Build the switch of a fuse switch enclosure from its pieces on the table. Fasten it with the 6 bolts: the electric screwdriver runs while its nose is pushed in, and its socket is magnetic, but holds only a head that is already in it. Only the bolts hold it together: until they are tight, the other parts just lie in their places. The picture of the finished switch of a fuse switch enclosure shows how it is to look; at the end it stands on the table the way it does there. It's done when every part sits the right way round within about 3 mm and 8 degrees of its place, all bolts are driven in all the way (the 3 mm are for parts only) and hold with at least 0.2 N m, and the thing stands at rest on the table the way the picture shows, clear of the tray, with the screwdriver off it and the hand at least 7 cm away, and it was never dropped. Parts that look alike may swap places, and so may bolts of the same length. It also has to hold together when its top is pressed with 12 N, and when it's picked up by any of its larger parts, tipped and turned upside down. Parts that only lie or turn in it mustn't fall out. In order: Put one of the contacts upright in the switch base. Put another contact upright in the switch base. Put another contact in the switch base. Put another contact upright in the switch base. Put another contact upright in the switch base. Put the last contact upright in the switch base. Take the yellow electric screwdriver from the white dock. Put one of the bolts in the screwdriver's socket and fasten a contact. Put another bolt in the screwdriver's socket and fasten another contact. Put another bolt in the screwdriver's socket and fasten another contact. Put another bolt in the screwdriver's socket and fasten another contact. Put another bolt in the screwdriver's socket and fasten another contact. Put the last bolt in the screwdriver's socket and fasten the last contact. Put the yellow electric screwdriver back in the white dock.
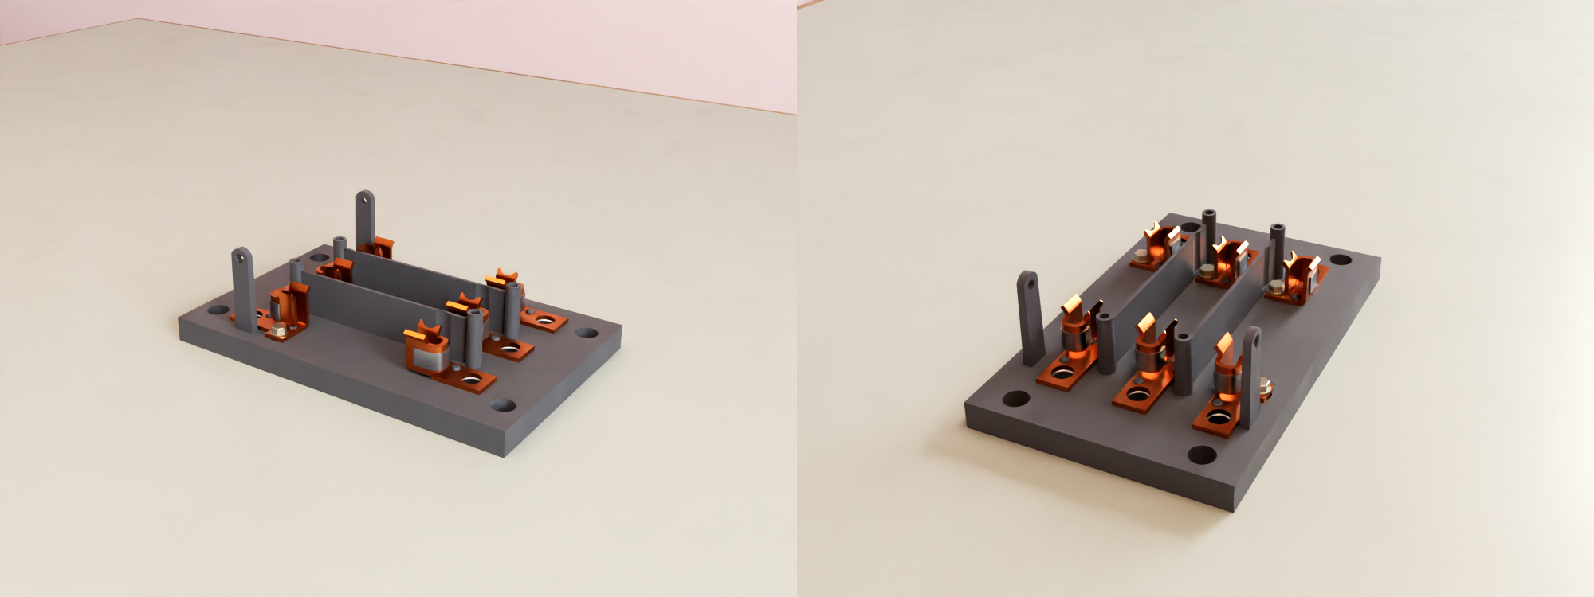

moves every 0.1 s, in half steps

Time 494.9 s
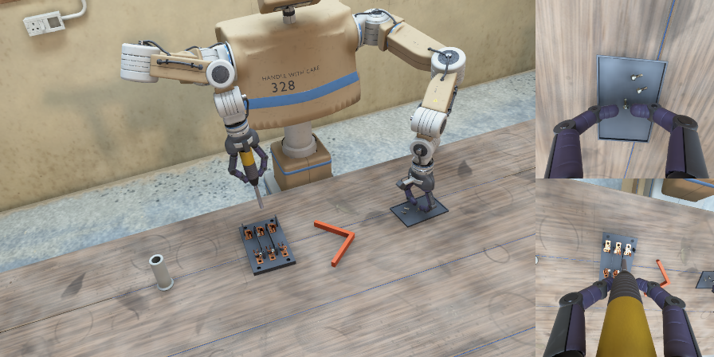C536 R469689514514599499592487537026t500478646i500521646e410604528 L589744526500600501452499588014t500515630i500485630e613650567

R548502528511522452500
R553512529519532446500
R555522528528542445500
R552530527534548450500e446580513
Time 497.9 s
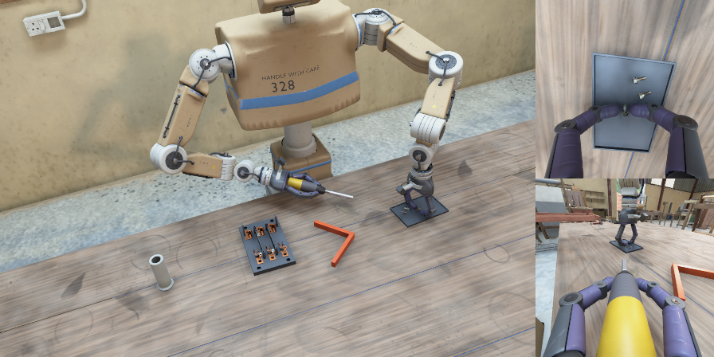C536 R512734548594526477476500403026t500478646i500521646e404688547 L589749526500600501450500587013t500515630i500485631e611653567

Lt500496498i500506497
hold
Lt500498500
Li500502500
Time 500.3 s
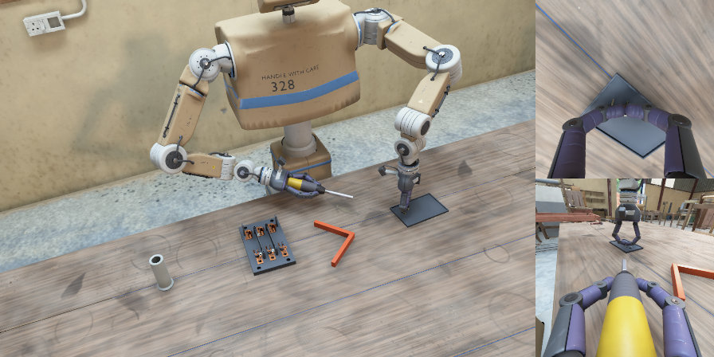C536 R512735548594526477476500403026t500478646i500521646e404688547 L580746530501600500551500586000t500508630i500493630e609647564

L468498514500608500500e477480484
L466498514500606500500
L466498514500606500500
L466496514501608502500i500505497
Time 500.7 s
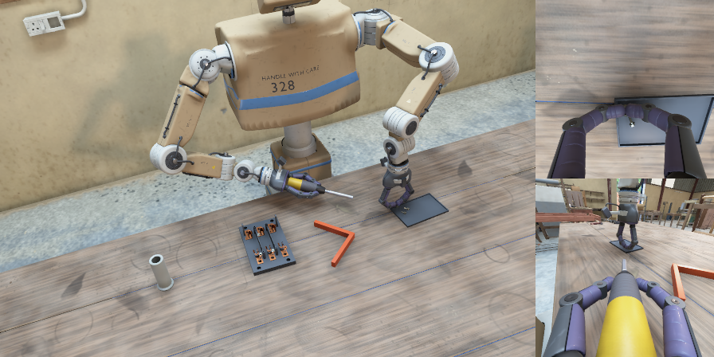C536 R512734548594526477476500403026t500478646i500521646e404688547 L573746532501600500596499527000t500508630i500493630e604643561

L466496514500614500500e467476484
L466498514500616500500
L467498512500612500500e473492489
Re504492502 L467496512501606502500
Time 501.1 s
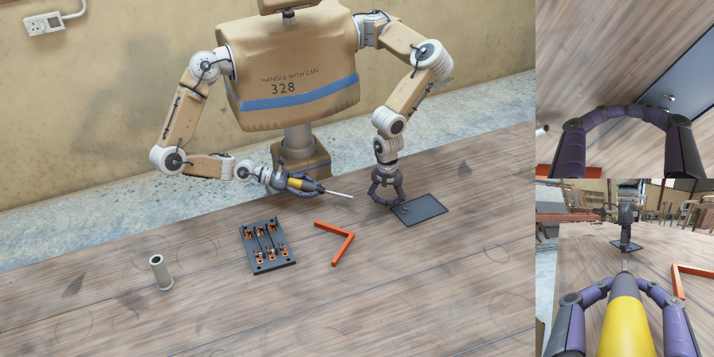C536 R512735548594526477476500403026t500478646i500521646e403689547 L566746533500600499590499457000t500508630i500493630e598639558

L467498515501608502500e478502493
L467496515498604501500
L468500517498604501500e479506495
Re504492499 L472498512500598500500e486514497
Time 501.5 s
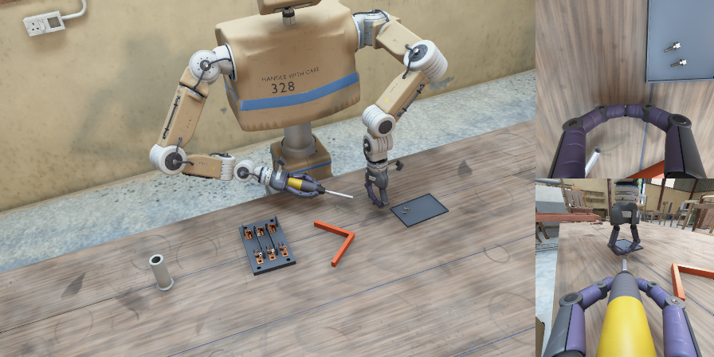C536 R512734548594526477476500403026t500478646i500521646e404688547 L558746536499600500526500404000t500508630i500493630e593639556

L473502513500588500500
L482512512500566500500e486518497
L489514505498538501500
Ri500467483 L496518505498516501500e498524501
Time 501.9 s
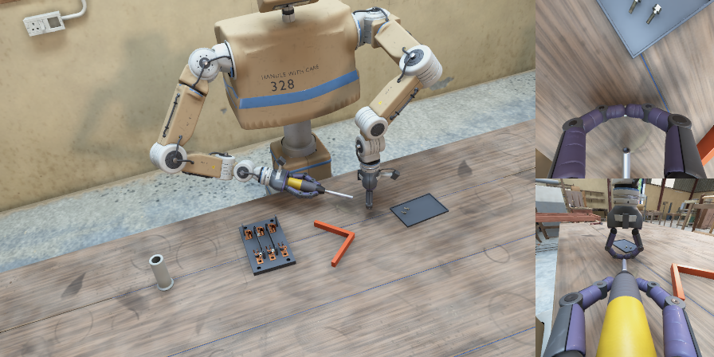C536 R512734548594526477476500403026t500478646i500521646e404687547 L554748538499600500478500402000t500508630i500493630e590642556

L499514503
L501506502
L501502502500500500500e500510500
hold
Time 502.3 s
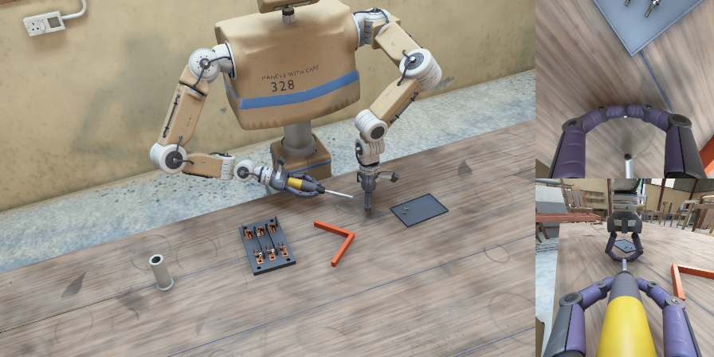C536 R512734548594526477476500403026t500478646i500521646e404688547 L553750538499600500476500403000t500508629i500493629e591644556

hold
Lt500498500
hold
hold
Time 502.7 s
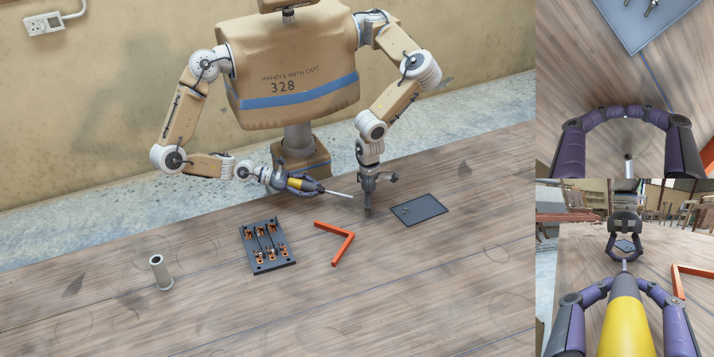C536 R512734548594526477476500403026t500478646i500521646e404688547 L553750538499600500476500403000t500508629i500493629e591645556

Li500505497
hold
hold
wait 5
R506500501511502498500
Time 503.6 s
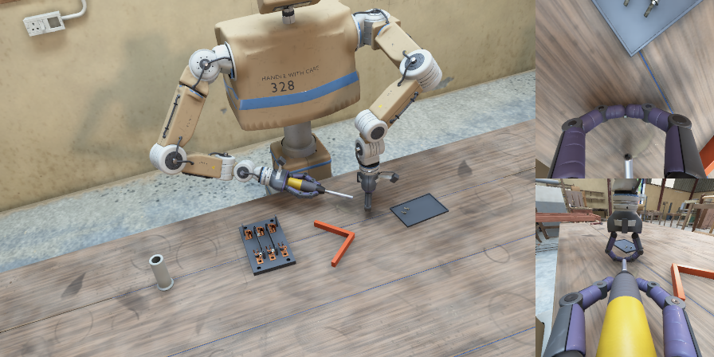C536 R512735548594526477476501403026t500478646i500521646e404688547 L553750538499600500476500403000t500508629i500493629e591645556

R510504500523506494500
R518510498542510491500
R525516498557514488500
R528518495557514488500
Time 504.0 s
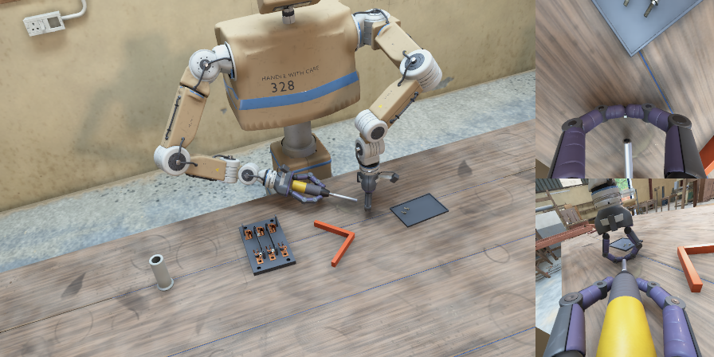C536 R516738547594526478470534411026t500478646i500521646e406690548 L553750538499600500476500403000t500508629i500493629e591645556

R527516497547512490500e527514501
R522510497530508494500
R514504500
R507500500 L499500503
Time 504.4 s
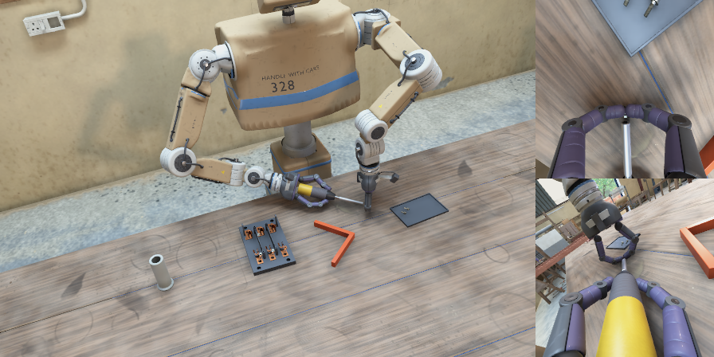C536 R520740547594526478467550420026t500478646i500521646e410692548 L553750538499600500476500403000t500508629i500493629e591645556

L499502503
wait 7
Li500506497
hold
hold
hold
hold
hold
R501498502
R506498501
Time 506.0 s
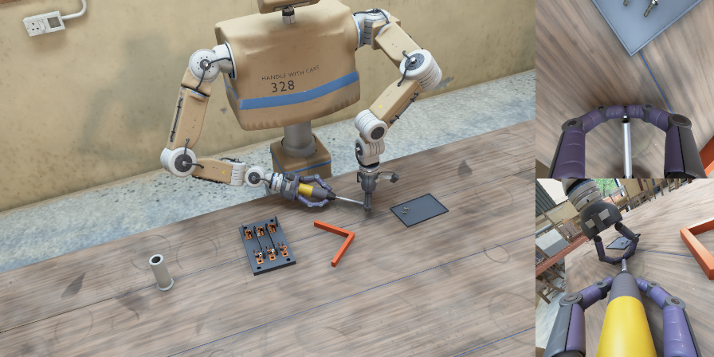C536 R521740546594527478467550420026t500478646i500521646e410692548 L553750538499600500476500403000t500508629i500493629e591645556

R507500500
R507500500
R506500501
R506498501497500499500
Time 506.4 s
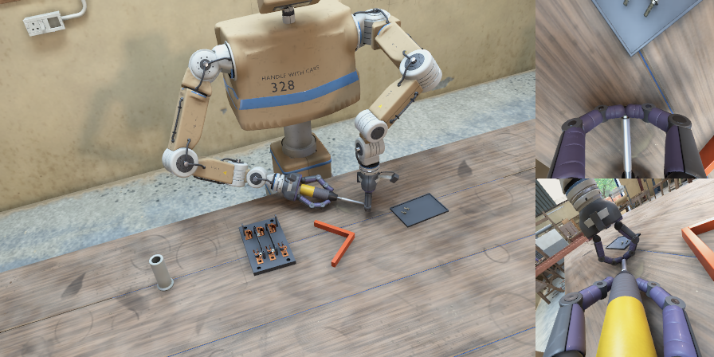C536 R522741546594526478467550420026t500478646i500521646e412693548 L553750538499600500476500403000t500508629i500493629e591645556

R504498502477494506500
R505498504456488510500 L501500504
R505496504467492508500
R504496502491498504500 L499500503
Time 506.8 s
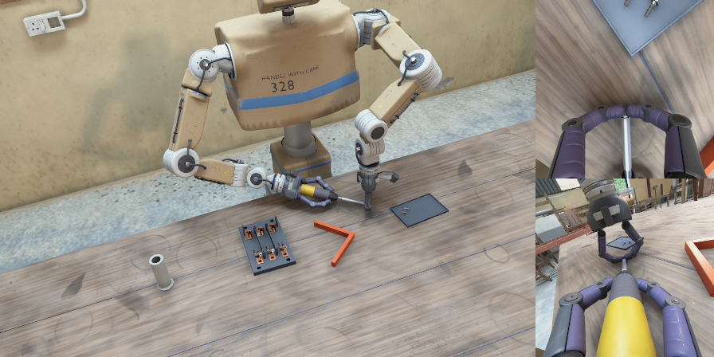C536 R522741546594526477470532410026t500478646i500521646e412693548 L554750538499600500476500403000t500508629i500493629e591645556

R503496501482496505500
R503498498461490510500e511494488
hold
hold
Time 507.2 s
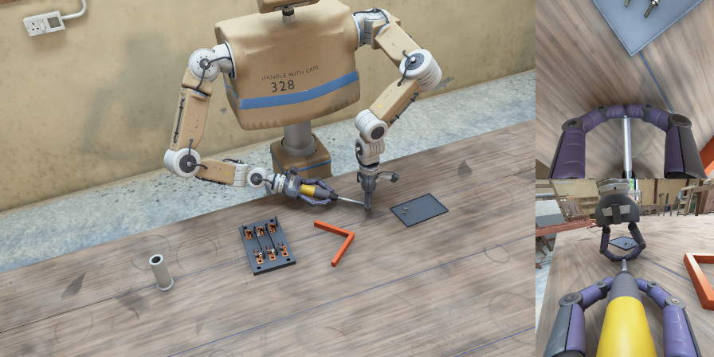C536 R522741546594526477473515405026t500478646i500521646e413693547 L554750538499600500476500403000t500508629i500493629e591645556

R504498502482496505500 L499500503
R504498502461490510500
R504498502470492508500
R504498502491498504500
